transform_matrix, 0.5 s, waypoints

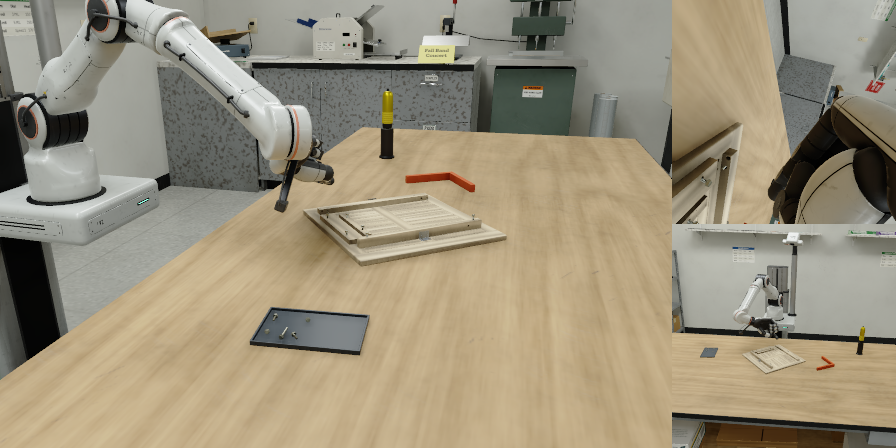R 679 67 852, 44 77 -47, -88 48 -3, 0, tips 30 63 114, 24 68 177, 9 62 105, -14 57 94, -31 56 84. Base. Camera 1032 -1024 1167, -28 90 -34, 96 29 -1
matrix: -0.201 -0.877 0.437 0.679 -0.426 0.480 0.767 0.067 -0.882 -0.032 -0.469 0.852; gripper: 0.000; thumb: 0.030 0.063 0.114; index: 0.024 0.068 0.177; middle: 0.009 0.062 0.105; ring: -0.014 0.057 0.094; little: -0.031 0.056 0.084
base: 0.000 0.000 0.000

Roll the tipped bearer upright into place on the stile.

matrix: -0.041 -0.964 0.261 0.668 -0.635 0.227 0.738 0.081 -0.771 -0.136 -0.622 0.855; middle: 0.008 0.062 0.106; ring: -0.014 0.057 0.093
